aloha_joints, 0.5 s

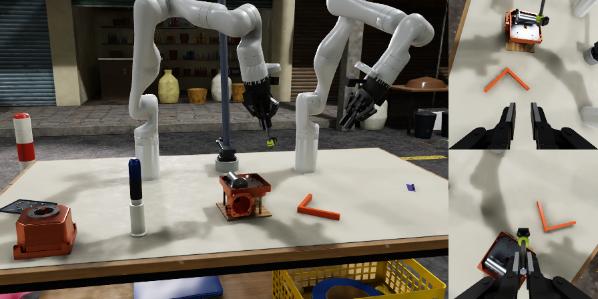R joints 13 37 -38 69 1 78 86, 443 44 291, -21 28 -93, 77 64 2, 7. L joints -9 27 8 82 -28 92 103, 474 300 294, -19 -49 -85, -96 -7 26, 20. Camera 1592 -265 513, -96 15 -25, 16 99 0
[-0.159, 0.472, 0.144, 1.437, -0.486, 1.607, 1.803, 0.24, 0.227, 0.645, -0.659, 1.197, 0.018, 1.356, 1.492, 0.08]

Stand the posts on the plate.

[-0.045, 0.374, 0.199, 1.509, -0.215, 1.375, 1.725, 0.24, 0.359, 0.556, -0.504, 1.365, 0.132, 1.239, 1.127, 0.00]
